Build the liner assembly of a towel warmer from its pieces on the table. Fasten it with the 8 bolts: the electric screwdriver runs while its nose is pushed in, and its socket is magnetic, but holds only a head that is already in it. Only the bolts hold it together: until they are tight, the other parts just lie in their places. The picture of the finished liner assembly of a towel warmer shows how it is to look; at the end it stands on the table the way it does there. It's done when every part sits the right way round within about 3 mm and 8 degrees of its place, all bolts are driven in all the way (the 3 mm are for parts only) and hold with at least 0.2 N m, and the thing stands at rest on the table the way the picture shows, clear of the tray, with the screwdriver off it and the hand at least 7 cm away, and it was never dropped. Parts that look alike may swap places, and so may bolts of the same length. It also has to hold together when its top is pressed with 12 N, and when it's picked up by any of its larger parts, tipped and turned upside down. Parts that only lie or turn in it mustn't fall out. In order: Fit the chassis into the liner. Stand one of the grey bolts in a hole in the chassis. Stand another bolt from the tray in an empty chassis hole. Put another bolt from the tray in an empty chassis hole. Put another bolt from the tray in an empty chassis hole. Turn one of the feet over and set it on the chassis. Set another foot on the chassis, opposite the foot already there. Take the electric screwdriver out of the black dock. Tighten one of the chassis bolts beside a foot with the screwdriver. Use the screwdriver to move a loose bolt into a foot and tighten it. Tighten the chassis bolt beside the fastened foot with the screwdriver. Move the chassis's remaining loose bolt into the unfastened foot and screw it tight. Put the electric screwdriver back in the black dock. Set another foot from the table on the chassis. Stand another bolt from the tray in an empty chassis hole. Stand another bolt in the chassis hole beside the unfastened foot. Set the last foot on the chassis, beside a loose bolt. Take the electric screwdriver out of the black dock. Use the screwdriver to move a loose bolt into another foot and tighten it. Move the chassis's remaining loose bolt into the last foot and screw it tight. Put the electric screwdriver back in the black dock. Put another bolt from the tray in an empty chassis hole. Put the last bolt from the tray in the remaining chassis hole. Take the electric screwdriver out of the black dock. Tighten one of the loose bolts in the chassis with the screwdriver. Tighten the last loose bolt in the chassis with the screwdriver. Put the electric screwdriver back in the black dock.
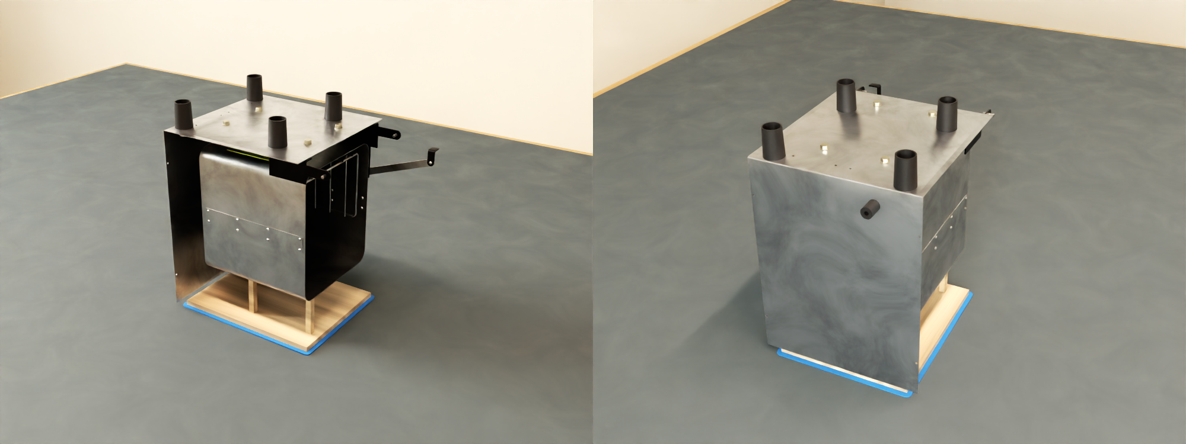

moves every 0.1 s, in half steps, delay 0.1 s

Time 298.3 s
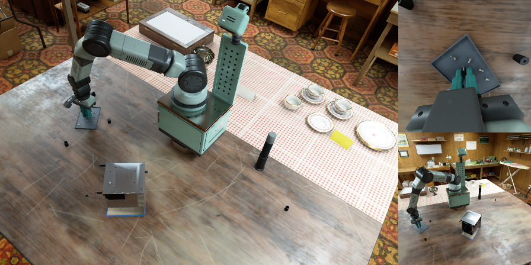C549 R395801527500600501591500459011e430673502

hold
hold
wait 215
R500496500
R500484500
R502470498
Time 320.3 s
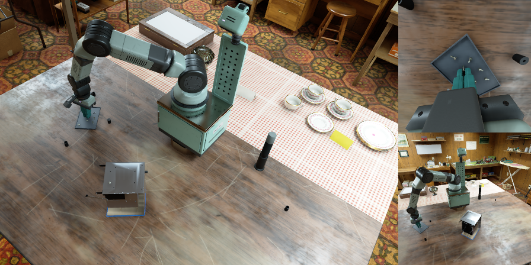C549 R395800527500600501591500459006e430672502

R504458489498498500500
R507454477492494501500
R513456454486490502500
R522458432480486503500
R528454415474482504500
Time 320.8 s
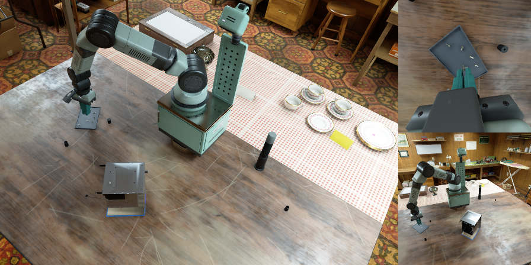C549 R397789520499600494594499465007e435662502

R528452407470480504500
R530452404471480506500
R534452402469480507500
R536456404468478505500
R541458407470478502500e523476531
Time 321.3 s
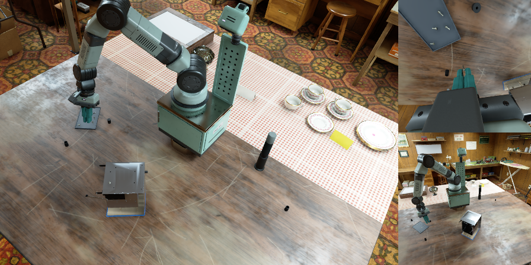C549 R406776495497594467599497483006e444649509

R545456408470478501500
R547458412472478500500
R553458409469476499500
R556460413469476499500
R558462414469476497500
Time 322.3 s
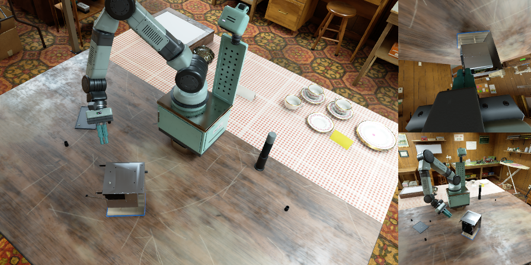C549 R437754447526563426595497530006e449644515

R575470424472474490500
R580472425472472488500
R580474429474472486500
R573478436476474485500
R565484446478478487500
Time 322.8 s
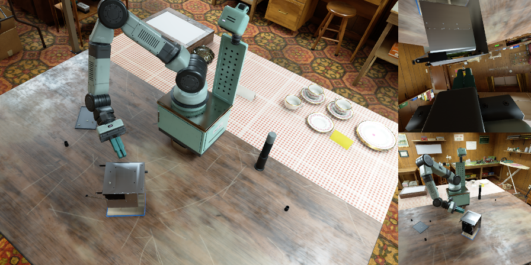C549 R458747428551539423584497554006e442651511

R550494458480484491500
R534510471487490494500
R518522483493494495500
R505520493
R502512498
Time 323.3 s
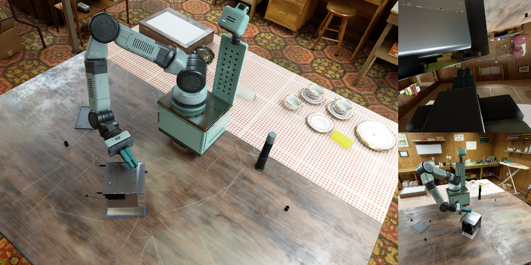C549 R469748419562524426577499564006e434663505

R500506500500500502500
hold
hold
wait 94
R500504500
R500510500502500502500
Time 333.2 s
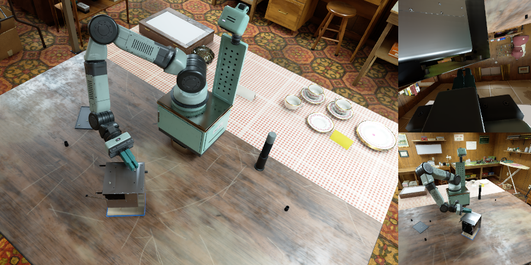C549 R469749419562525426577499564006e433665505

R500512502
R500510500
hold
R500502500
hold
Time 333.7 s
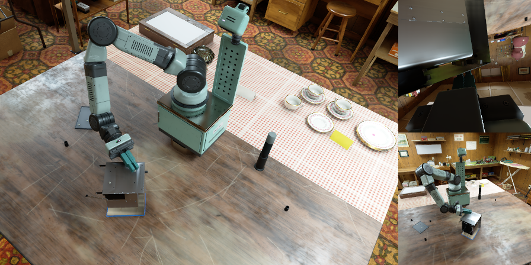C549 R469751419562526426577499564006e433666504

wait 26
R500502502498500500500
R500504502
R500504500
hold
R500502500
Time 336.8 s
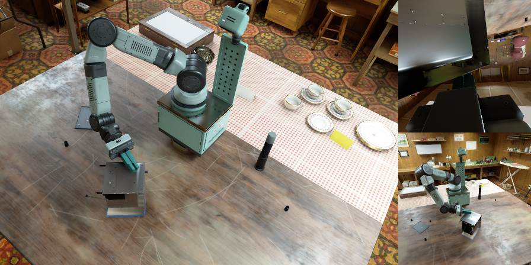C549 R469752419562525426577500564006e432667505

hold
hold
hold
hold
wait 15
R502500500
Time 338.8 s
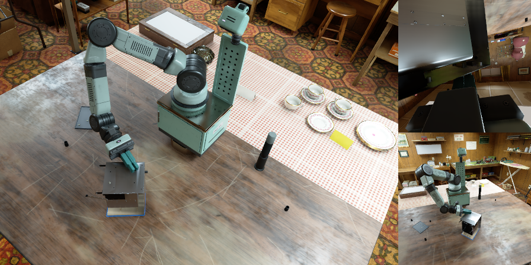C549 R469752419562525426577500564006e432667504

R502500500500500502500
hold
hold
hold
hold
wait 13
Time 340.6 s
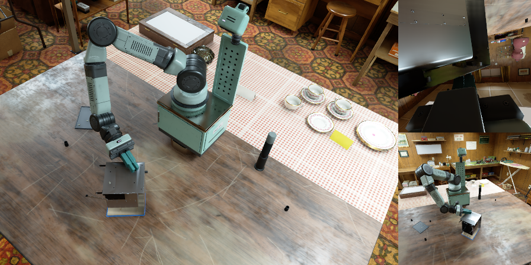C549 R469752419562526426577501564006e432667505

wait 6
R500500500500500498500
hold
R500500500500500500509
hold
R500500500500500500514
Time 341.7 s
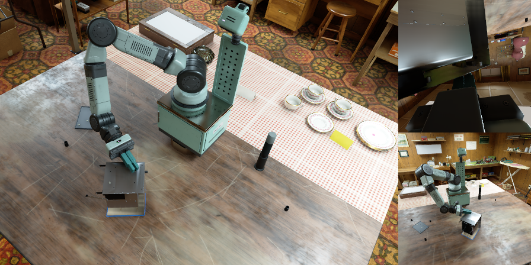C549 R469752419562526426577500564006e432667505

R500500500500500500504
hold
hold
R500500500500500500504
hold
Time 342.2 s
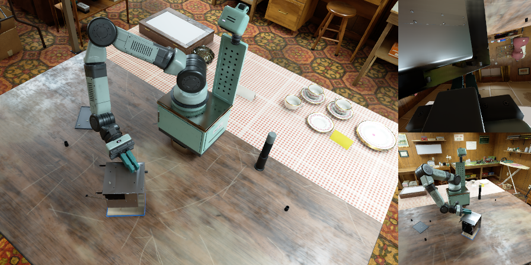C549 R469752419562526426577500564010e432667505

hold
hold
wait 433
R498496502
R497486505
R491474509
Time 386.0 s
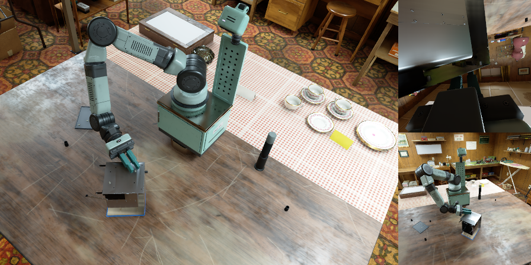C549 R469751420562526426577500564016e432667505

R487462518
R480462527499498504506e524460523
R475478538496494517500
R471500549492490529500
R466520558490486542500
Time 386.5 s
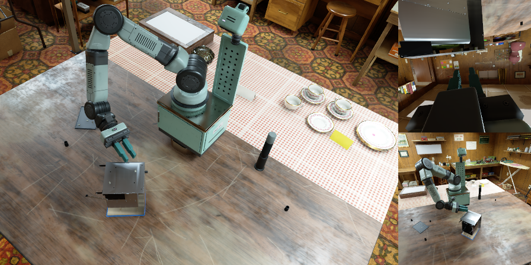C549 R463744427561530427575508566022e438657509

R461532565490482552500
R461538566488478554500
R456542573489474558500
R456540573490470556500
R456540573490468554500
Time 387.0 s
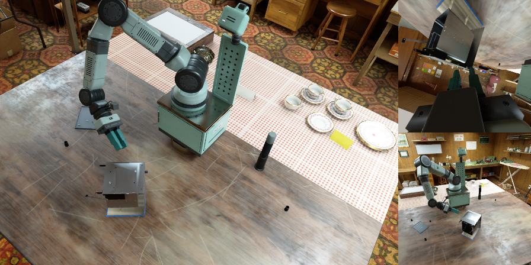C549 R452753445555551434546548575022e441653518

R458542573492466554500e507500535
R458542573494464554500
R458540573494462552500
R457540575495458549500
R457538575497456547500
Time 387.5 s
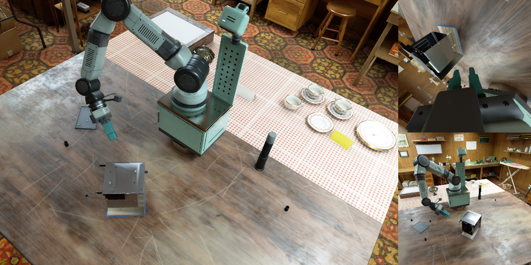C549 R440765465545571446489565576022e443653527

R455538576499456547500
R455538576499454545500
R455538576500452542500
R458538573504450540500
R457538575506448540500
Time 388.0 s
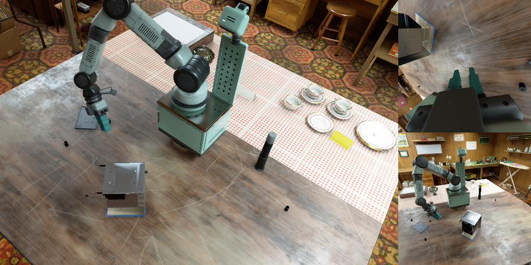C549 R427775486532586461434550556022e444655533

R457538575506448538500
R455536576507446533500
R453536578511444533500
R455536576513446530500
R457536575512444526500
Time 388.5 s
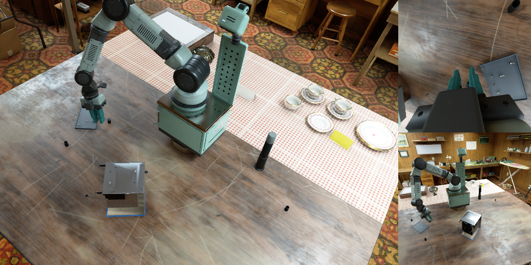C549 R415785507517597480403520514022e443658537

R460532573514446524500
R463528566515452520500
R468524555513458516500
R476520544512466512500
R482514531509476509500
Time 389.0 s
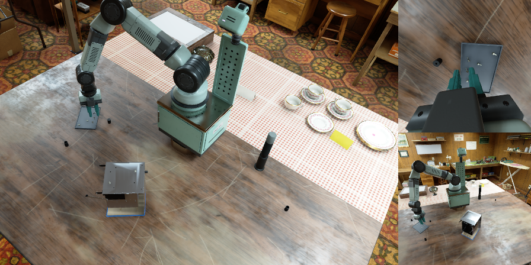C549 R404793524503600496405502470022e440663538

R489508518505486505500
R493504509503494504500
hold
hold
hold
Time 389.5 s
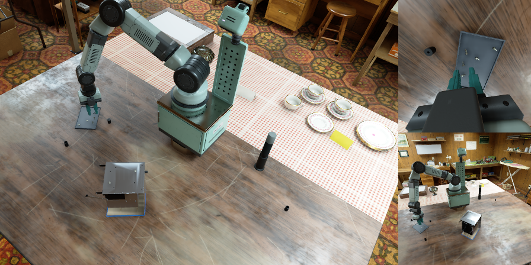C549 R402795528500600500408500461022e439664537

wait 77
R500500500500500500489
R500506500
R500514500500498500500
R500520500
R500522500
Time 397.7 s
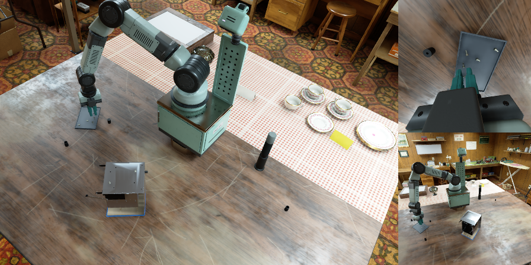C549 R402797528500600500408500460011e439666537

R500518500500498500500
R500512500
R500506502
hold
R500500500
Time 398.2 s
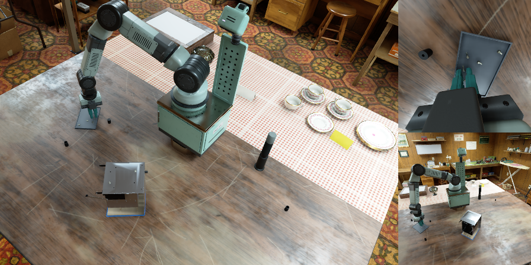C549 R402801528500600500409500460011e437669537

hold
hold
hold
hold
hold
hold
hold
hold
hold
hold
hold
hold
hold
hold
hold
hold
hold
hold
R500500500500500500489
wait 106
R500492500
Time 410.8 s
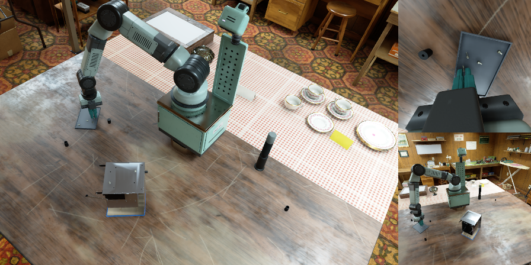C549 R402801528500600500409500460006e437669537

R500478500
R501466494500504498500
R502456488497508496500
R505452469491518495500
R510454448484532490500
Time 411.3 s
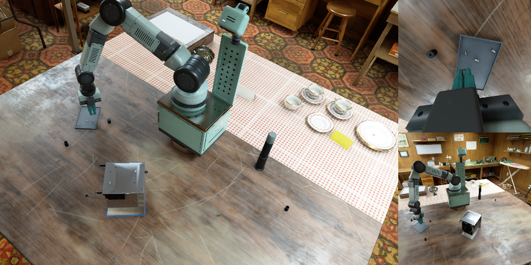C549 R402792526501600498407500464006e440663537

R512454429481542485500
R514452419479550479500
R515450415480552477500
R515450411480552473500
R519452410483552468500
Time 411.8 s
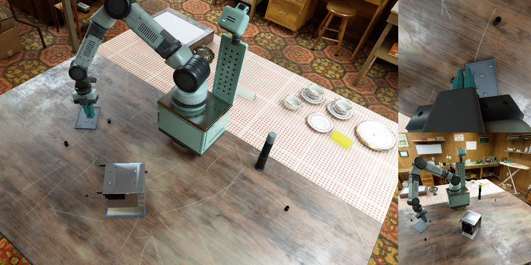C549 R407779505513597478401515506006e444657538

R523454412486550464500
R526456407492550459500
R529458409495548454500
R529458411499542454500
R531458410502540449500
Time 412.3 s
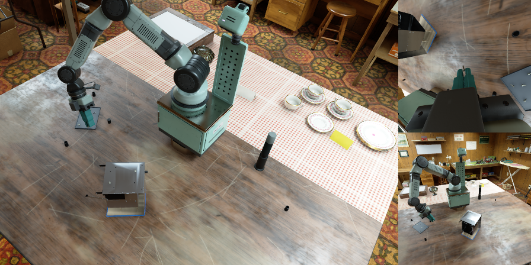C549 R414767480533586460426550546006e443655531

R533460410506538446500
R537462411510536446500
R538464413514532445500
R539466411518530443500e480520448
R541468413524528442500
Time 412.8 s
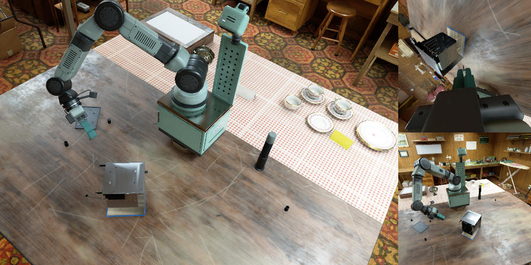C549 R424756456557567453477568570006e438657517

R544472415530524441500
R546474418534518442500
R549476420536514442500
R549478422540512443500
R548480426541508447500
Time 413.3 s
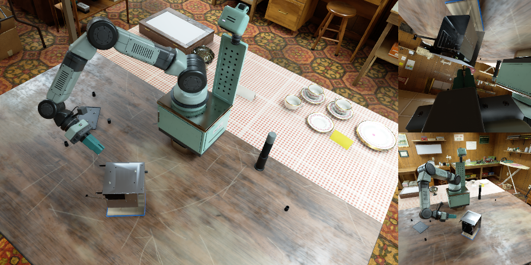C549 R437748433580544459524541588006e434664498

R543484435538504454500
R534488444533504461500
R524502460524502472500
R515518478514500484500
R508524489
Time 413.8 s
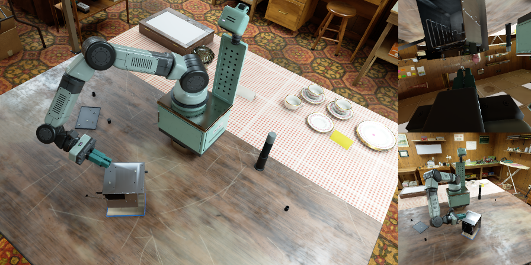C549 R447746419591525467534502594006e433673482

R504516497502502498500
R500508500
R498504500500500500500
hold
hold
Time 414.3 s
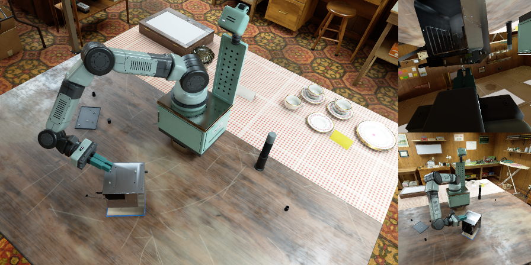C549 R447749418591524467534499594006e432677480

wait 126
R500502500
R500508500498500502500
R500512500
R500510500
hold
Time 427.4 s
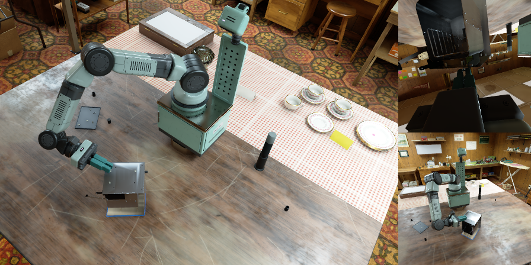C549 R447751418591524467534500594006e432678480

hold
R500500500
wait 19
R500502500
R500504500498500500500
R500504500
R500504500
R500504500
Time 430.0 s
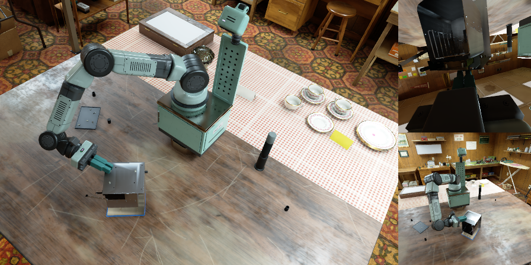C549 R447752418591524466534501594006e432679480

hold
hold
hold
hold
hold
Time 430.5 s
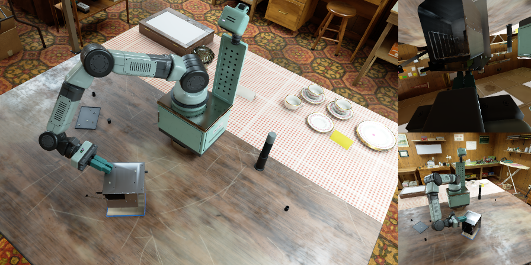C549 R447752418591524466534501594006e431679480

hold
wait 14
R502500500500500500509
hold
R500502500500500500514
R500502500500500500504
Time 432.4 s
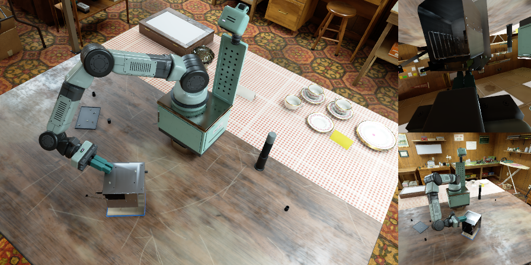C549 R447752418591524466535501594006e431679480

R500500500500500500496
hold
hold
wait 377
R500496500
R496486501
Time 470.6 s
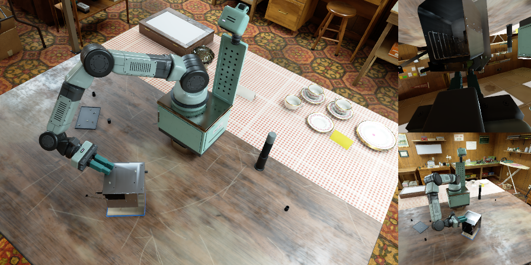C549 R447753418591524466534501594016e431679480

R490476503
R481466507
R474460514500500502506
R472472529505502503500
R472490543509502507500e500480526
